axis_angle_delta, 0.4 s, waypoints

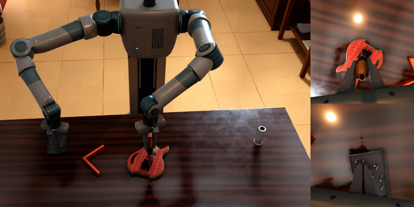R 498 -493 15, 0 0 -100, -25 -97 0, 2. L 666 -36 183, 1 0 -100, 35 -94 0, 27. Base. Camera 1805 -134 1547, -72 7 -69, 8 100 3

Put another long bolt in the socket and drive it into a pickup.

right position: 0.0 0.0 -0.1; gripper: 0.0
left position: 0.2 -0.1 -0.2; gripper: 0.0
base: 0.0 0.0 0.0
